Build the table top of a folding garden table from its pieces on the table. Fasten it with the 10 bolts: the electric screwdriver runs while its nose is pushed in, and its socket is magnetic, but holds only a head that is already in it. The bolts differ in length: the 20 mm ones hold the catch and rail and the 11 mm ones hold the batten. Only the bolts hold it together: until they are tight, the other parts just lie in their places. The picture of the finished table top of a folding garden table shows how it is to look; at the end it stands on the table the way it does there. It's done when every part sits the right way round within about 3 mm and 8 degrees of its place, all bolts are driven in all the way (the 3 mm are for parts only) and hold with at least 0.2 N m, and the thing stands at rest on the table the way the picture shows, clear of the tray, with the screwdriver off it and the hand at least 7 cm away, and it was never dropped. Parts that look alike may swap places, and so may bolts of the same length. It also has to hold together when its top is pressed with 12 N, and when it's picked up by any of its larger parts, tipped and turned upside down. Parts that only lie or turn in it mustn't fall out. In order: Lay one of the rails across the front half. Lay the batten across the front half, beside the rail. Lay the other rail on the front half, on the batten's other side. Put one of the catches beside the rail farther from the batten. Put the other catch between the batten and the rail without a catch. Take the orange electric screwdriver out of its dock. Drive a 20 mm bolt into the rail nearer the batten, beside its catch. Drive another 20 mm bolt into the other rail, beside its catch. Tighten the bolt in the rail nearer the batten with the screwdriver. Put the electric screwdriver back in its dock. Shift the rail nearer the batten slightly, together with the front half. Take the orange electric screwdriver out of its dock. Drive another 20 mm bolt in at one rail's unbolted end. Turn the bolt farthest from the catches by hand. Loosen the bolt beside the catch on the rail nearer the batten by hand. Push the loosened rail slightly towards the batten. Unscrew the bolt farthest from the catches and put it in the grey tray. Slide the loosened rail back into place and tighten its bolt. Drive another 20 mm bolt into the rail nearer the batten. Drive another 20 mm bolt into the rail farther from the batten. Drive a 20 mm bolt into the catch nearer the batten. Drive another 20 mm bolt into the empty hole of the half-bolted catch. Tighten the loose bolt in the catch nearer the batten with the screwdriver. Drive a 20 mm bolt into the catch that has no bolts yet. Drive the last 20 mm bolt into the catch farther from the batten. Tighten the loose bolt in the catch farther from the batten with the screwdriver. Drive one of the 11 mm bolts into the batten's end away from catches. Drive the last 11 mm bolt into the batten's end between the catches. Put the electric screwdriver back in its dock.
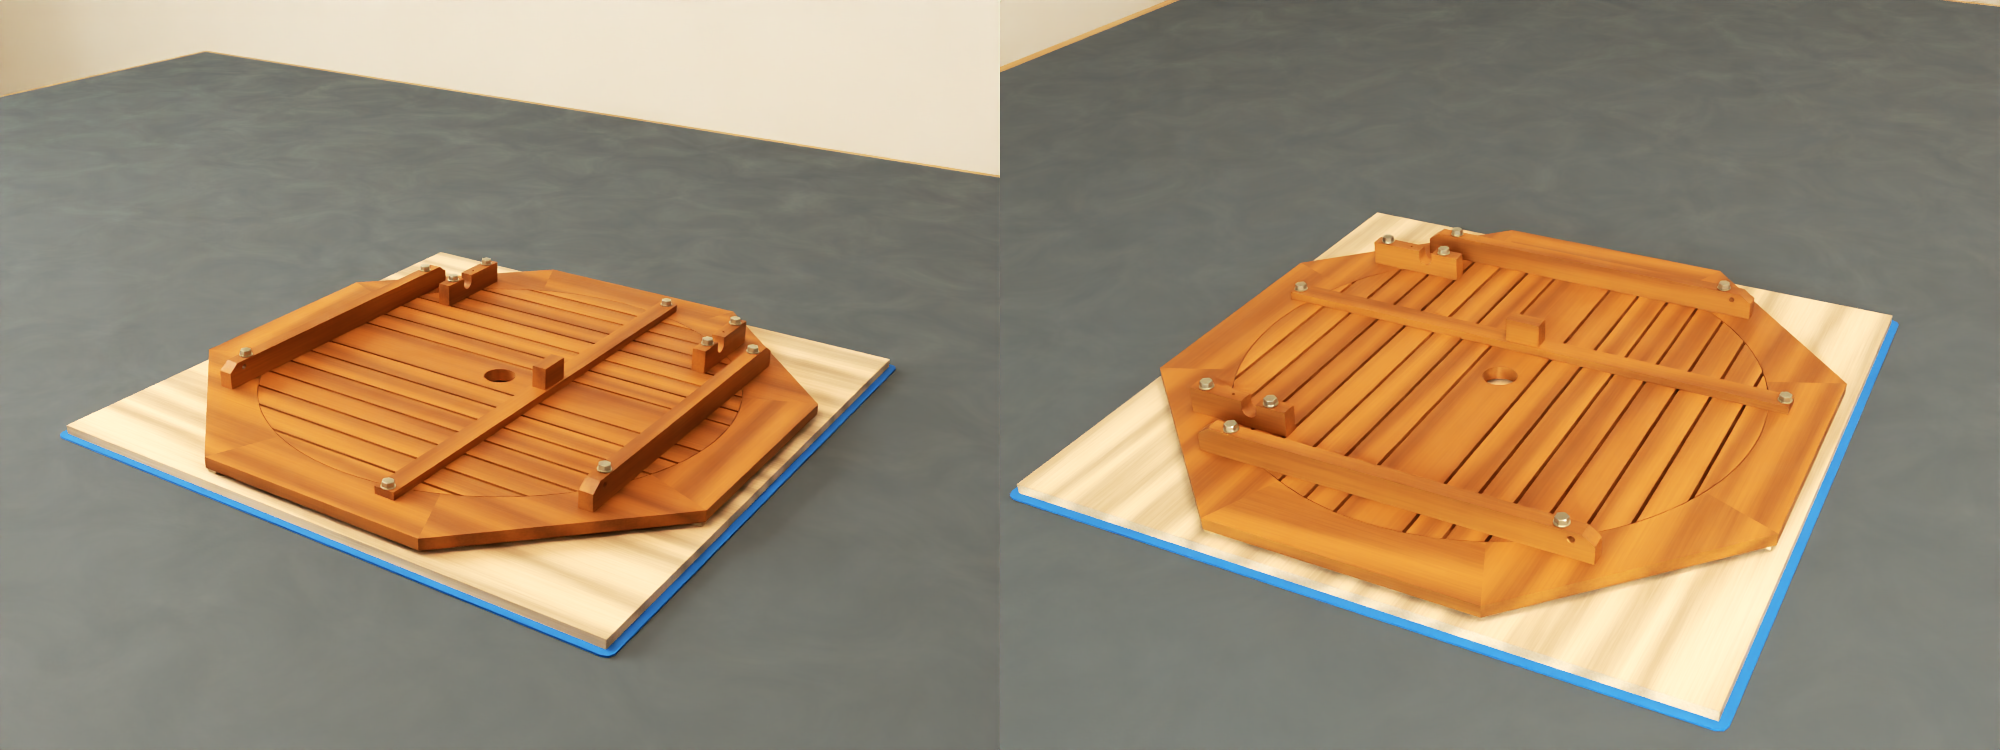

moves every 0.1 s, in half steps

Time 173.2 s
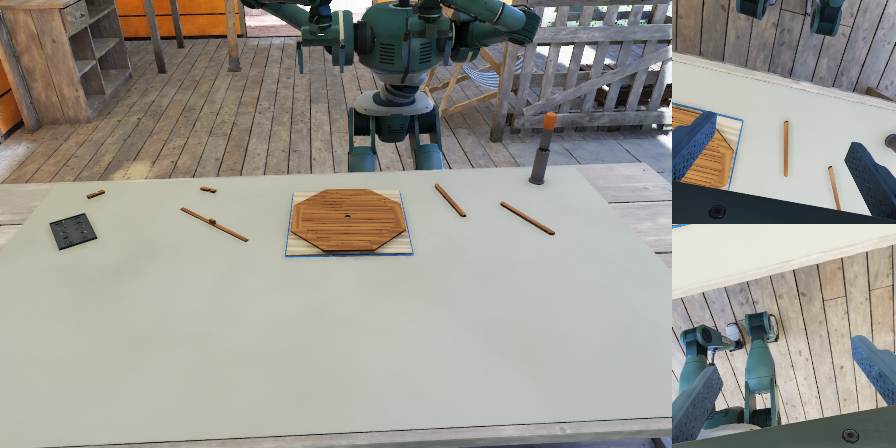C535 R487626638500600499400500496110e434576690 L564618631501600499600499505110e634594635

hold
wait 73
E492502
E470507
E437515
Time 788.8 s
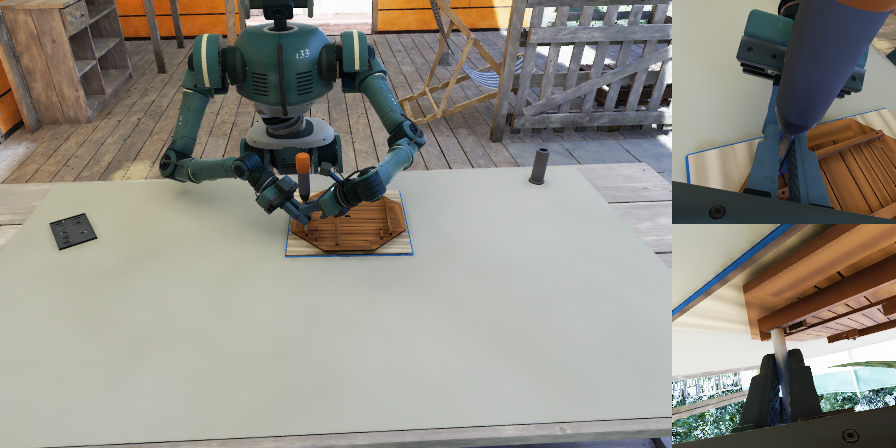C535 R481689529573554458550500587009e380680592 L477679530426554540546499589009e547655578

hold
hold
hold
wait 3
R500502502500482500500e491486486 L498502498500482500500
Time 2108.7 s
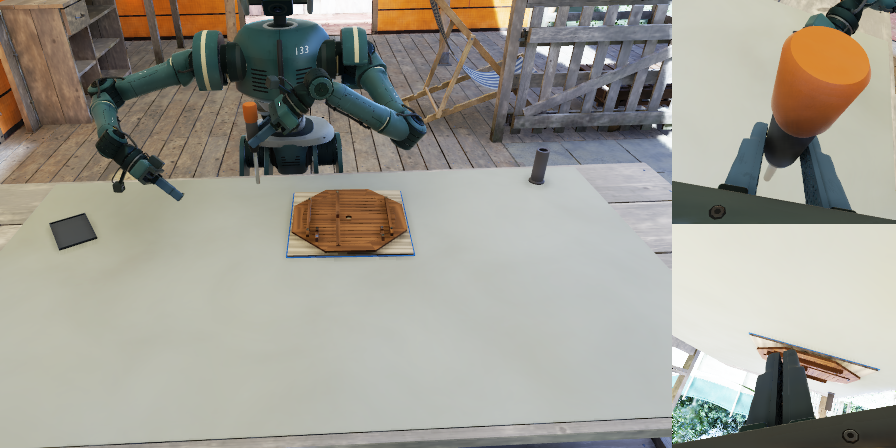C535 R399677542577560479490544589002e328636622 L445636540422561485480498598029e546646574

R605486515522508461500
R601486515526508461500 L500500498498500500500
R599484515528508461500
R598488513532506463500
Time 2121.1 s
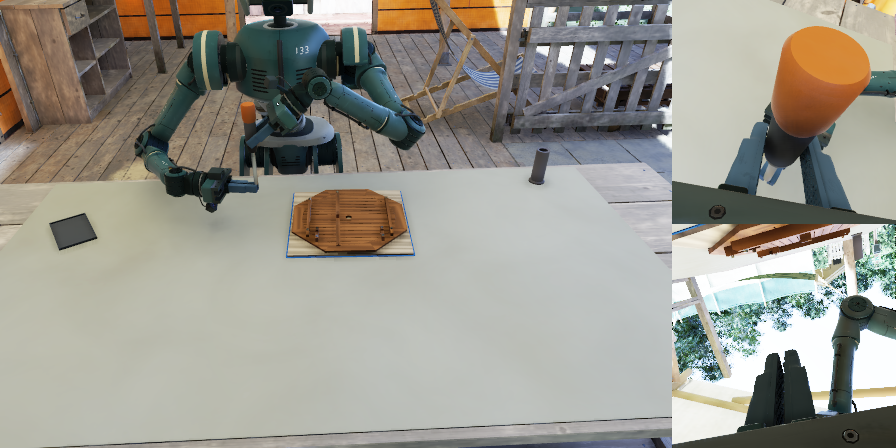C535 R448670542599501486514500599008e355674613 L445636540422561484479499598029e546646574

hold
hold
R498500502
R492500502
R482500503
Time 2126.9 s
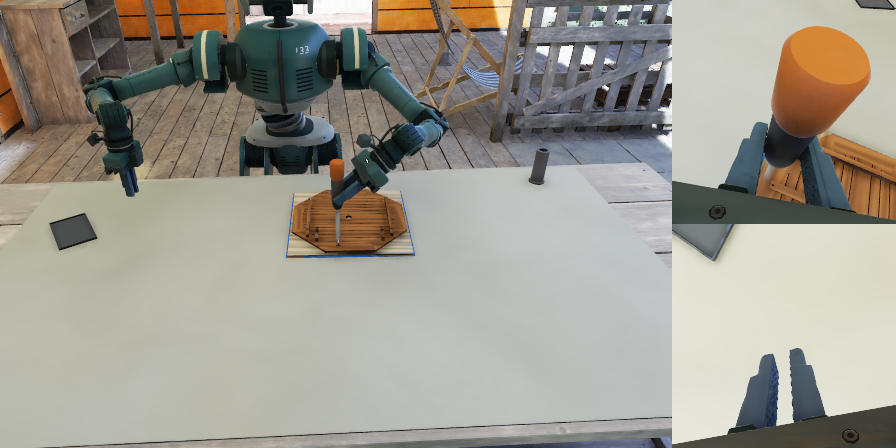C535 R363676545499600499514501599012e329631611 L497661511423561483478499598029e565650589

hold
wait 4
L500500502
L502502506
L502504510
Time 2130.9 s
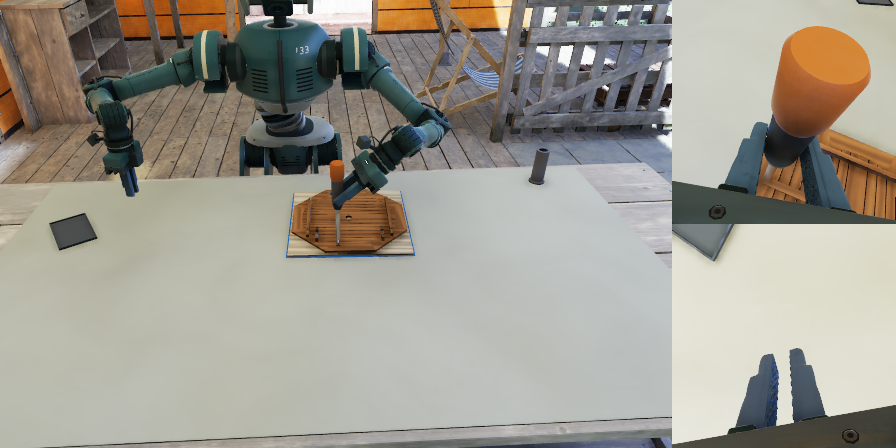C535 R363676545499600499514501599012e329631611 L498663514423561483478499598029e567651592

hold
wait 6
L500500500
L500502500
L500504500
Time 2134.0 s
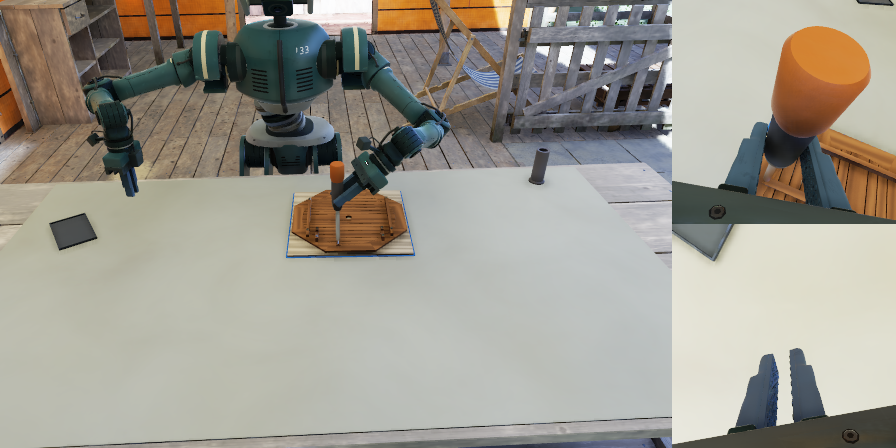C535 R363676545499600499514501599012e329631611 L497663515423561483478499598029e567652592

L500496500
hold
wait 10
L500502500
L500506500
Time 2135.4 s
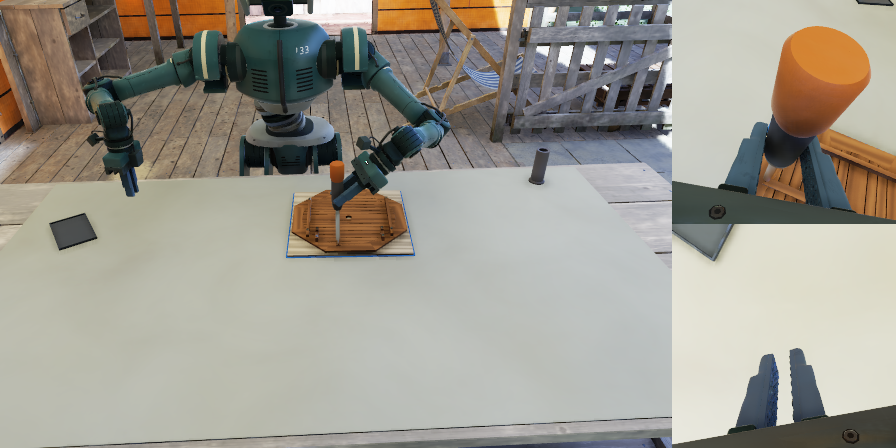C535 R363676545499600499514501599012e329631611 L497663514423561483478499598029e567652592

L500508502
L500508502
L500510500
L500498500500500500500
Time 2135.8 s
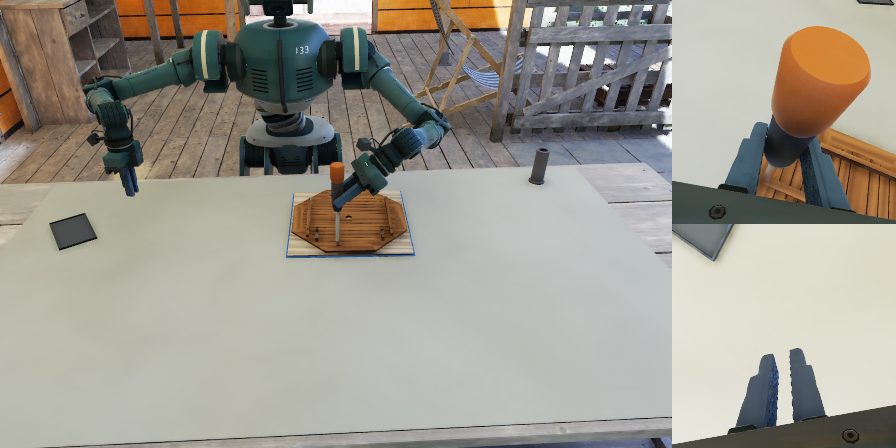C535 R363676546499600499514501599012e329631611 L497664515422561483478500598029e567652593

hold
hold
hold
hold
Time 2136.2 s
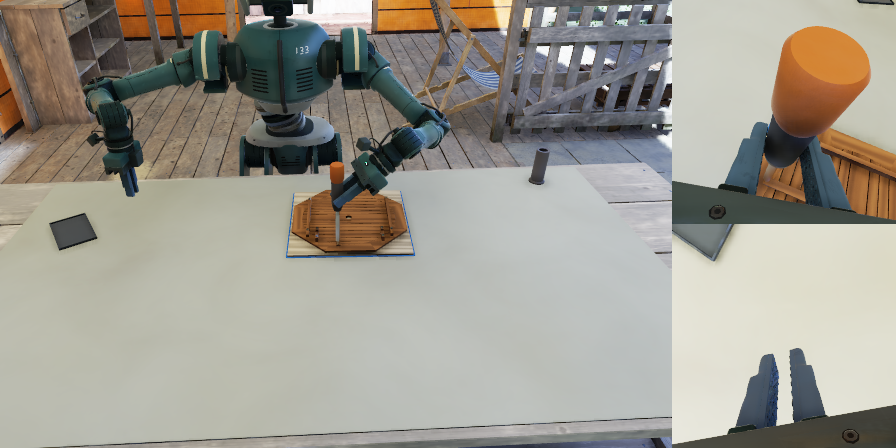C535 R363676546499600499514501599012e329631611 L497664515422561483478500598029e567652593

hold
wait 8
L500496500
L502494500
L502494502
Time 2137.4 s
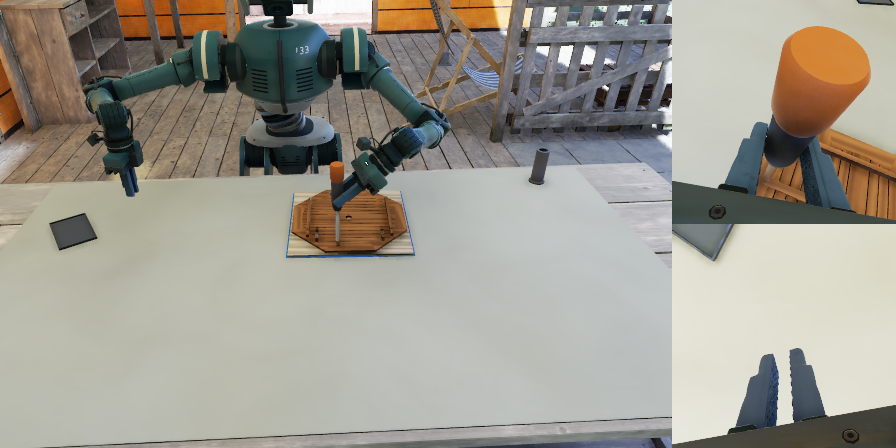C535 R363676545499600499514501599012e329631611 L497664515422561483478500598029e567652593

hold
hold
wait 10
L500502500
L500506500
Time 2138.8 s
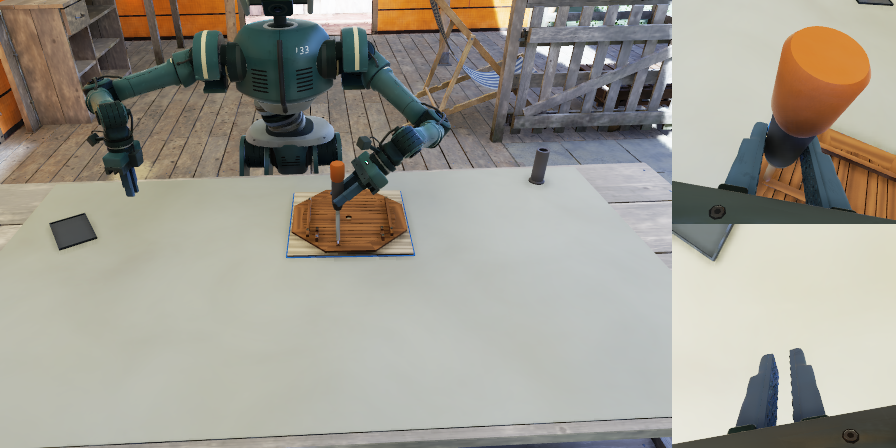C535 R363676545499600499514501599012e329631611 L498664515422561483478500598029e567652593

L500508502
L500506502
L500506500
L500508500
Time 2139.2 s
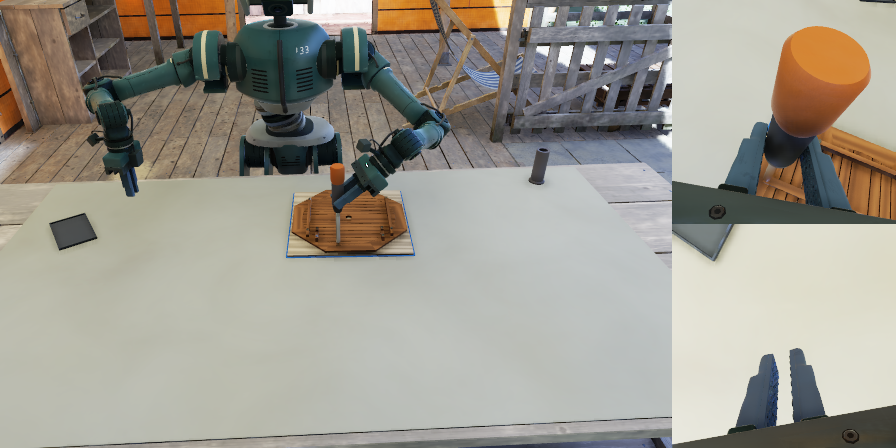C535 R363676545499600499514501599012e329631611 L498665515423561483478500598029e567653593

L500508500
L500498500
hold
hold
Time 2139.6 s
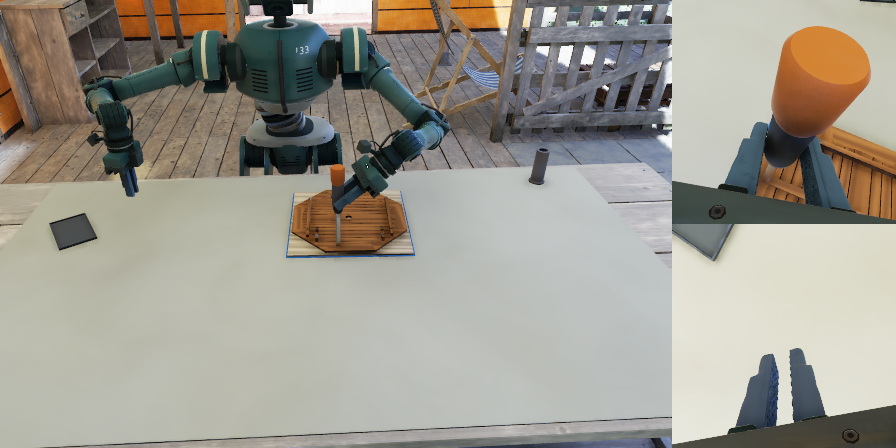C535 R363676545499600499514501599012e329631611 L498666515423561483478500598029e567653593

hold
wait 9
L500502500
L500508500
L500512500
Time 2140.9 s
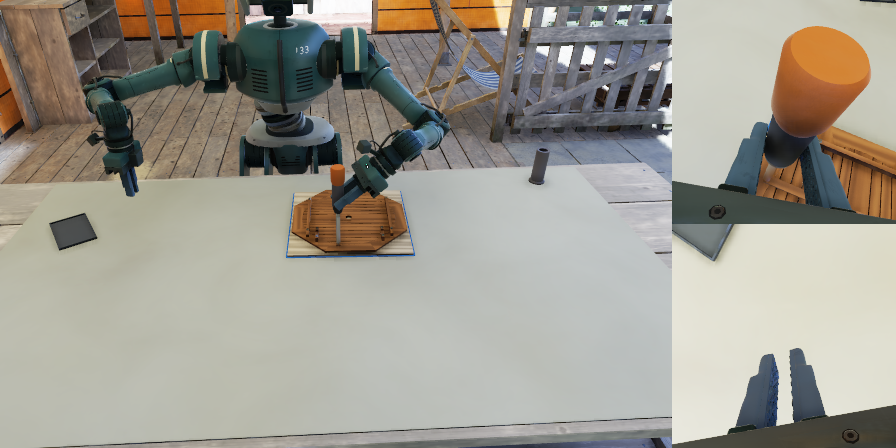C535 R363676546499600499514501599012e329631611 L498666515422561483478500598029e567653593

L500512500
L500510500
L500512500
hold
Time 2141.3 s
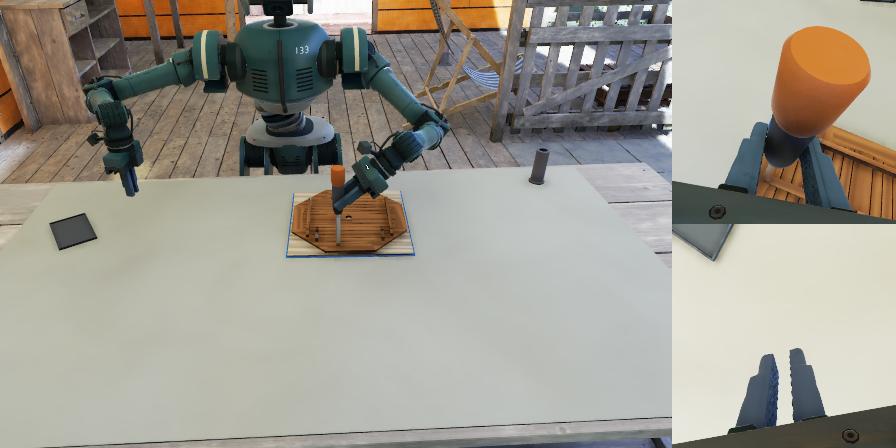C535 R363676546499600499514501599012e329631611 L498666515422561483478500598029e567653593

hold
hold
hold
L498512500
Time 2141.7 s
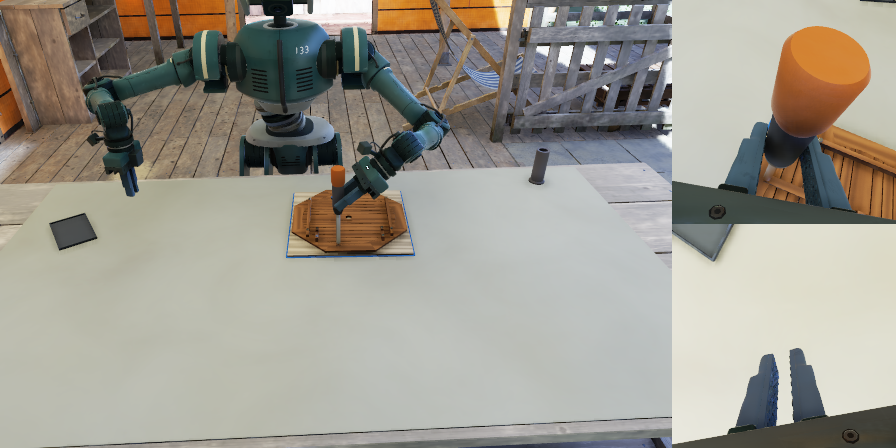C535 R363676546499600499514501599012e329631611 L498667515422560483478500598029e567653594

hold
hold
hold
hold
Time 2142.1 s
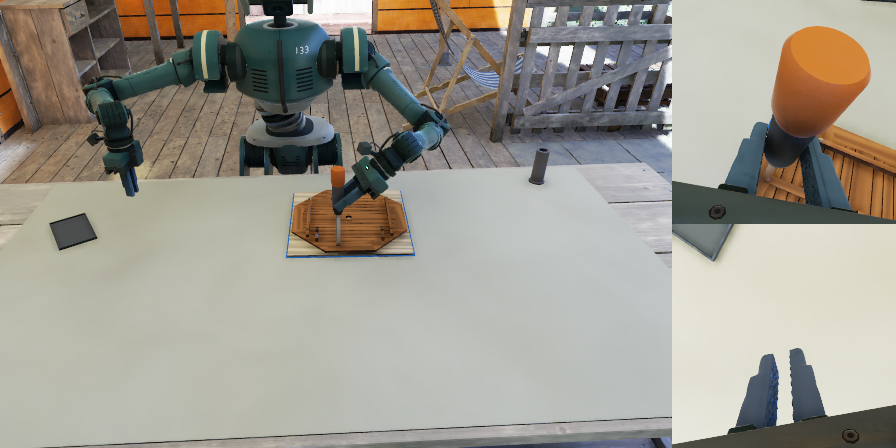C535 R363676546499600499514501599012e329631611 L498667515422561483478500598029e567653594

L500512500
hold
hold
hold
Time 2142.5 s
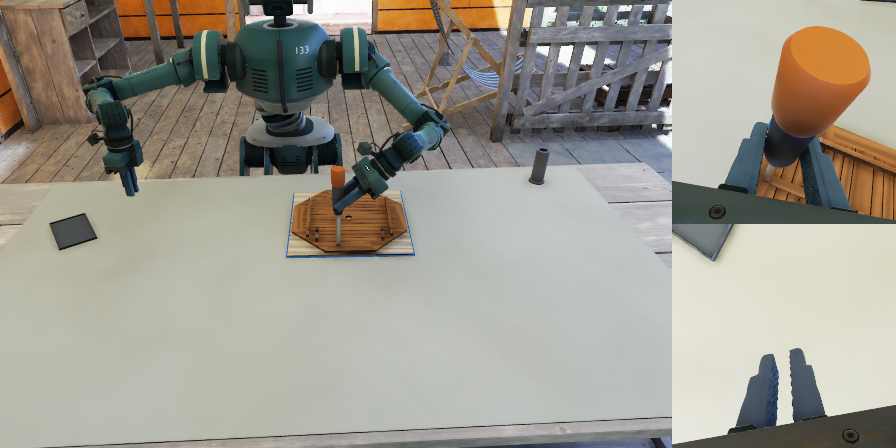C535 R363676546499600499514501599012e329631611 L498667515422560483478500598029e567653594

hold
Le506492502
hold
hold
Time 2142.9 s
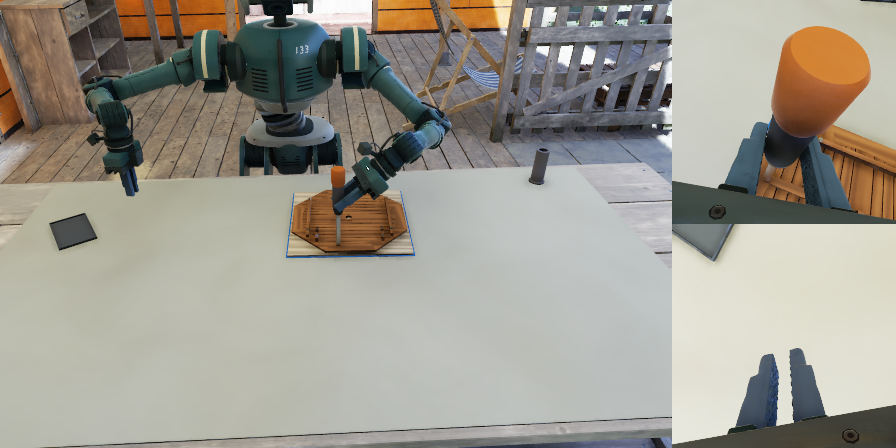C535 R363676546499600499514501599012e329631611 L498667515422560483478500598029e568652594

hold
L498510500
hold
hold
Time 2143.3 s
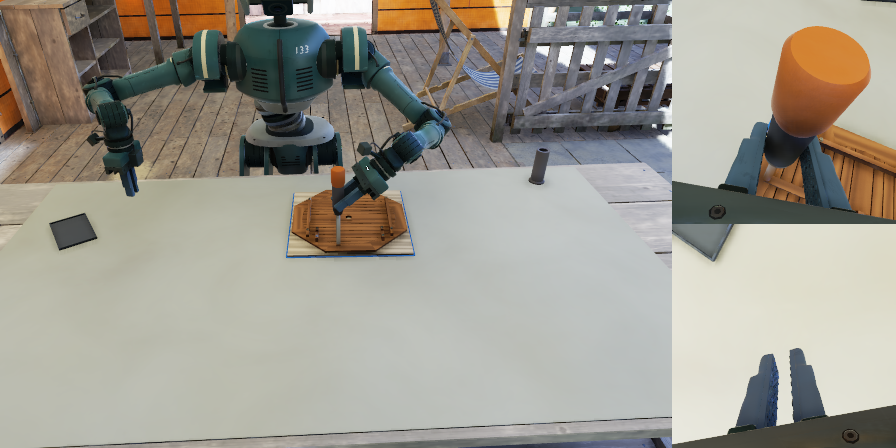C535 R363676546499600499514501599012e329631611 L498667515422561483478500598029e568652594

hold
hold
hold
hold
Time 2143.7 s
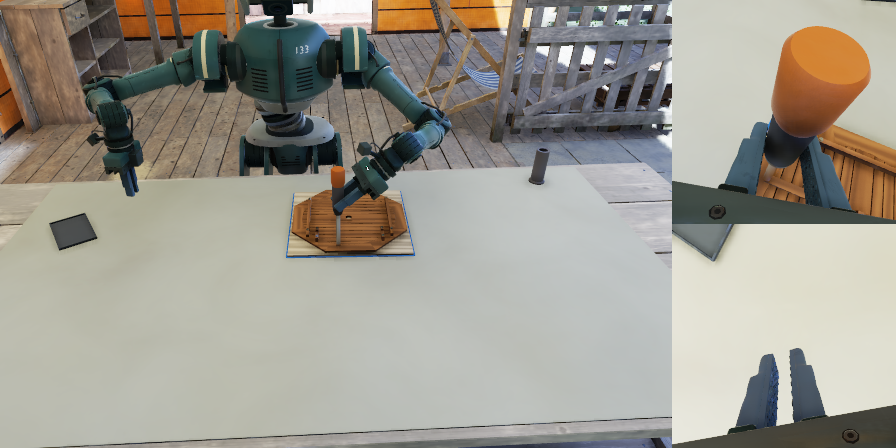C535 R363676546499600499514501599012e329631611 L498667515422561483478500598029e568652594

hold
hold
hold
hold
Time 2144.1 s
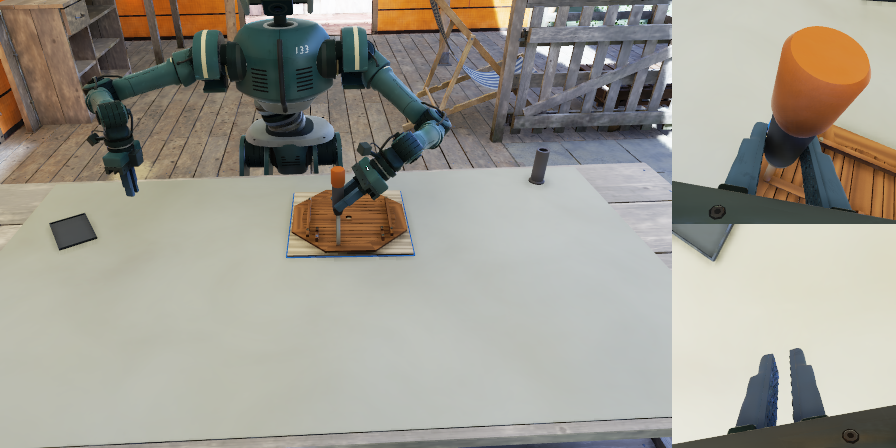C535 R363676546499600499514501599012e329631611 L498667515422561483478500598029e568652594

hold
hold
hold
hold
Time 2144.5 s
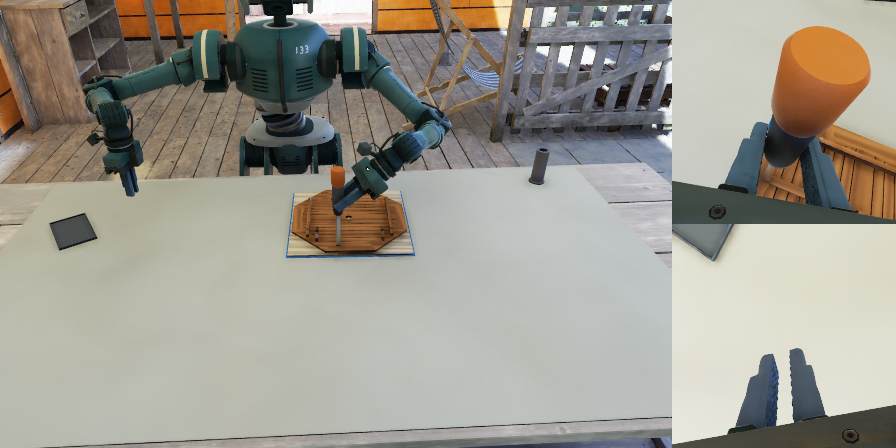C535 R363676546499600499514501599012e329631611 L498667515422561483478500598029e568652594

hold
hold
hold
hold
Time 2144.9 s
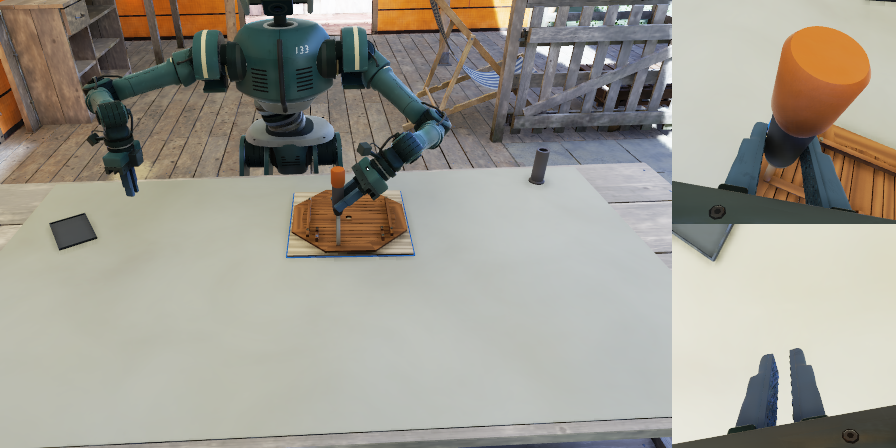C535 R363676546499600499514501599012e329631611 L498667515422561483478500598029e568652594

hold
hold
hold
hold
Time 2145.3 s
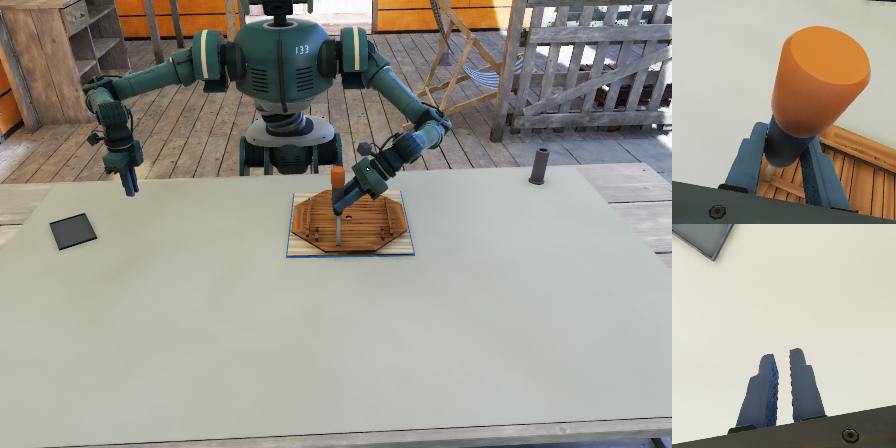C535 R363676546499600499514501599012e329631611 L498667515422561483478500598029e568652594

hold
L500510500
hold
L500512500
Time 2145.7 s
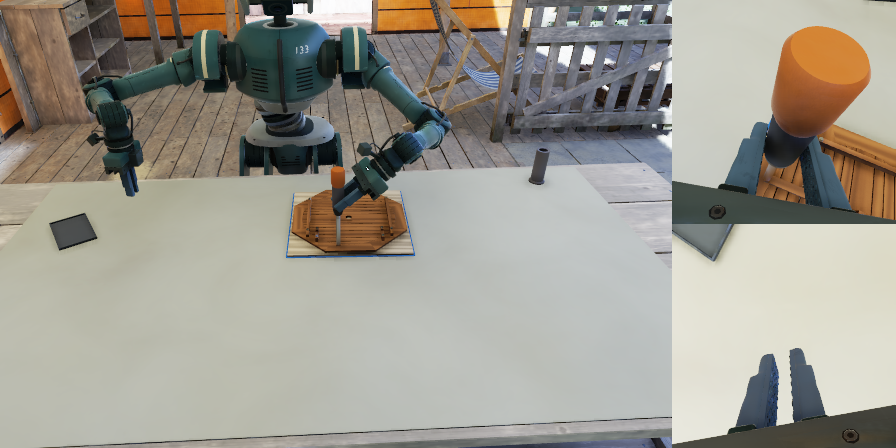C535 R363676546499600499514501599012e329631611 L498667515422561483478500598029e568652594

hold
L498512500
hold
hold
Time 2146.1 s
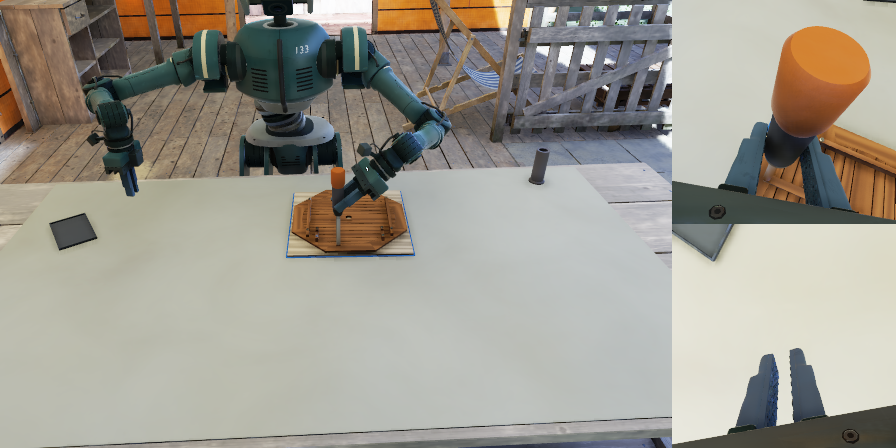C535 R363676546499600499514501599012e329631611 L498668515422561482478500597029e568652594

L500512500
hold
hold
L498512500
L498514500
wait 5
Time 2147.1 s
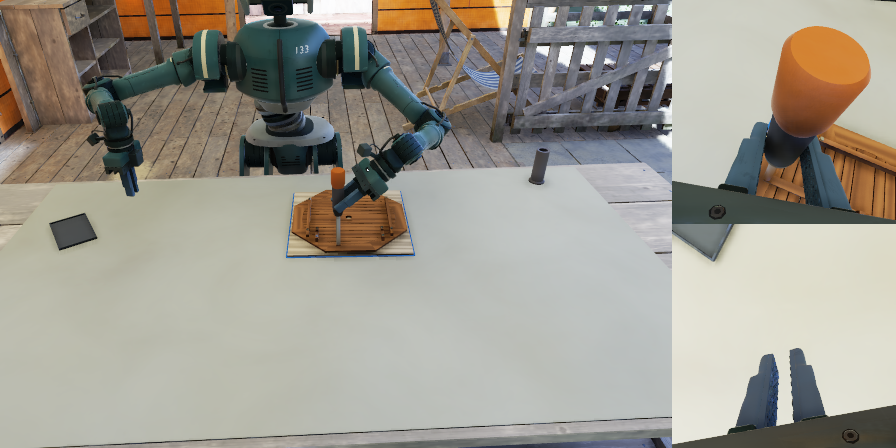C535 R363676546499600499514501599012e329631611 L498668515422561483478500598029e568652594

hold
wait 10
Le508494500
hold
hold
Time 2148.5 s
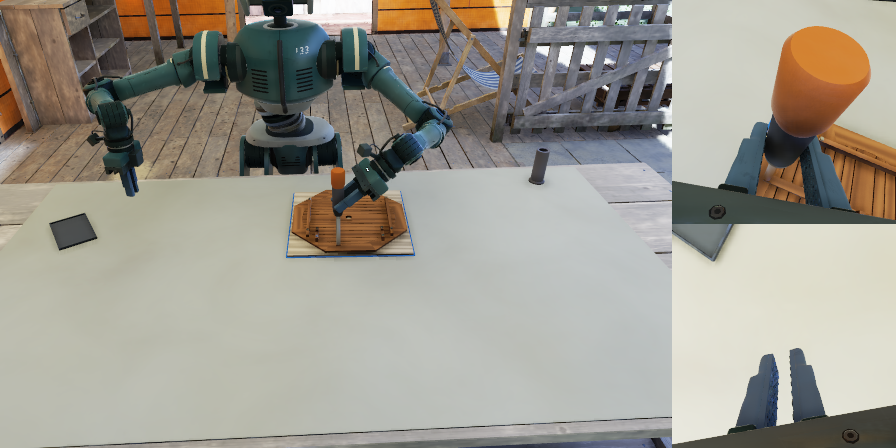C535 R363676546499600499514501599012e329631611 L498668515422560483478500598029e569651594

hold
hold
hold
hold
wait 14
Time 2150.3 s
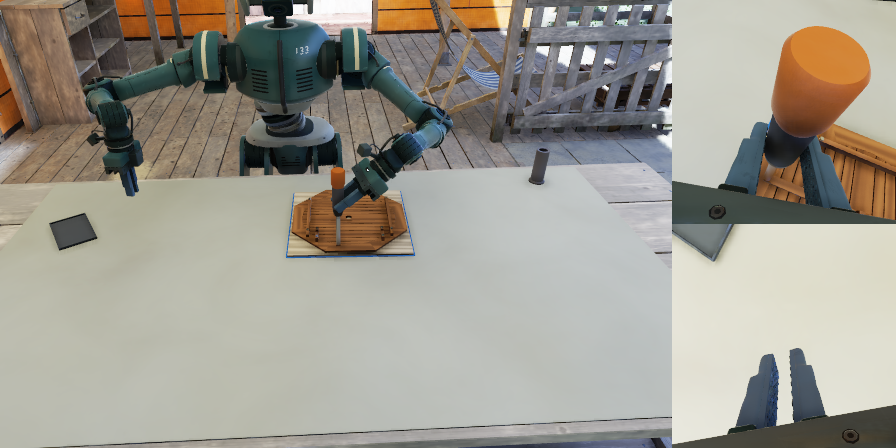C535 R363676546499600499514501599012e329631611 L498668515422561483478500598029e569651594

hold
hold
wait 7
L500504500
L500494500
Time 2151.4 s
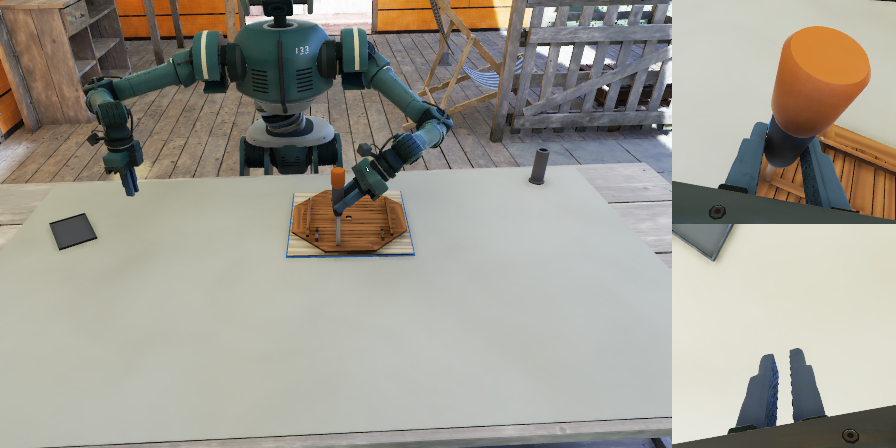C535 R363676546499600499514501599012e329631611 L498667515422561483478500598029e569651593

L500474502
L502452504
L514432509502496498500
L527434513504494496500
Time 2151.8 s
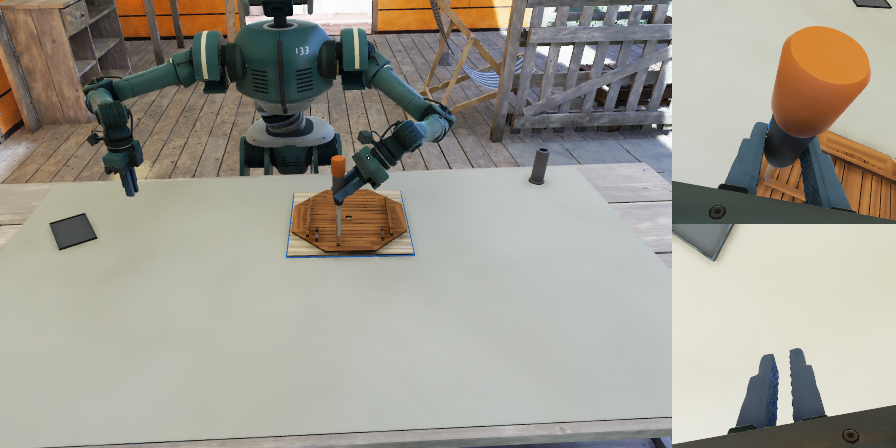C535 R363676546499600499514501599012e329631611 L499659516423561482477499597029e570647593

L545440524504492496500
L561450533506490494500
L574460540506488494500
L580470542506486494500
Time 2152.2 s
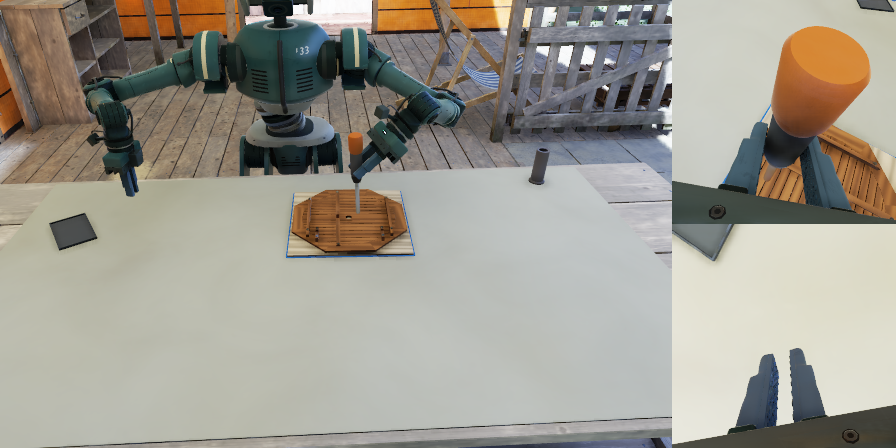C535 R363676545499600499514501599012e329631611 L511647522427565479470496595029e579640600

L586478546506486494500
L586480548506486496500
L586484548506484496500
L586486550506482496500
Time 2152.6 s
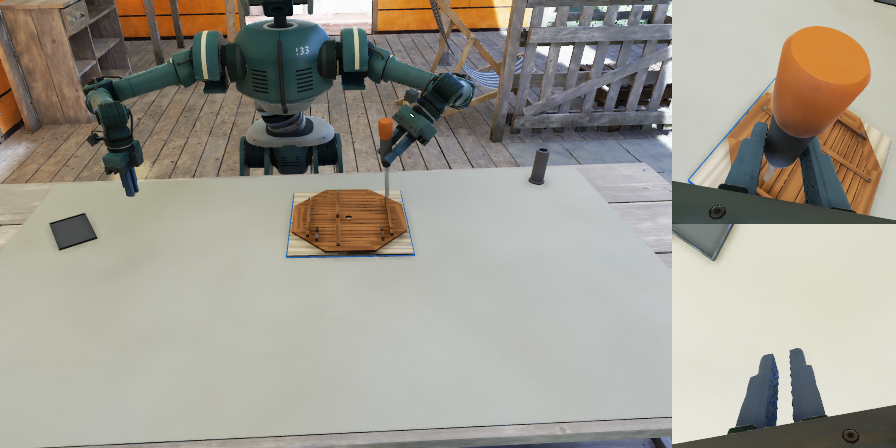C535 R363676545499600499514501599012e329631611 L530643532432569474459494591029e589632616

L588486550504482496500
L588488550504482496500
L588488548504480496500
L588490546502480498500
